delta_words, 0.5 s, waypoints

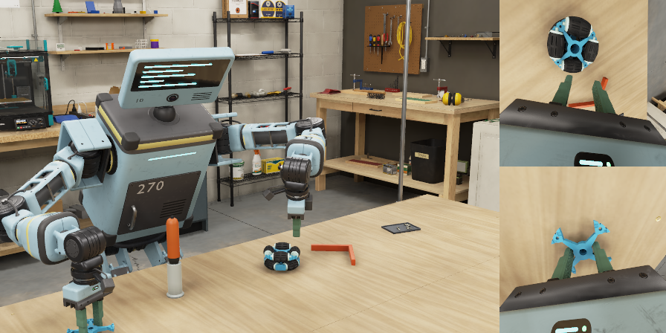R -381 681 1311, 0 100 0, -51 0 -86, 37. L 134 583 1739, 3 94 34, 12 -34 93, 39. Base. Camera 707, 0 22 98, 100 1 0

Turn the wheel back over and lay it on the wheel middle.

R up 11 tipaway 0 close 13 L right 0
